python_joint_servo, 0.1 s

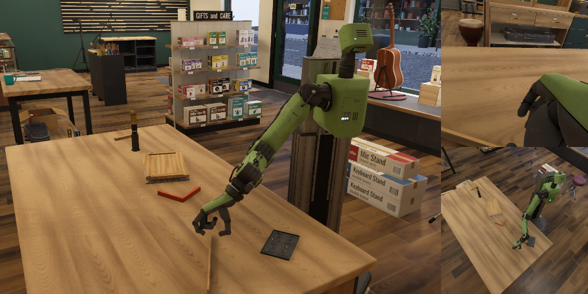R joints 33 45 63 -76 92, 557 -649 92, 40 -13 -91, -21 -98 4, 25, tips 16 19 107, 16 74 108, 6 44 74, -10 41 66. Torso joints 620. Base. Camera 1549 -809 750, -92 17 -34, 18 98 1
arm.servo_j([0.584, 0.785, 1.095, -1.318, 1.598])
arm.gripper.move(0.025)
arm.move_thumb(0.016, 0.019, 0.107)
arm.move_index(0.016, 0.074, 0.108)
arm.move_middle(0.006, 0.044, 0.074)
arm.move_ring(-0.010, 0.041, 0.066)
torso.move(0.620)
base.move(0.000, 0.000, 0.000)

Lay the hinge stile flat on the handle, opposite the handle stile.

arm.servo_j([0.583, 0.783, 1.087, -1.309, 1.600])
arm.move_ring(-0.010, 0.040, 0.066)
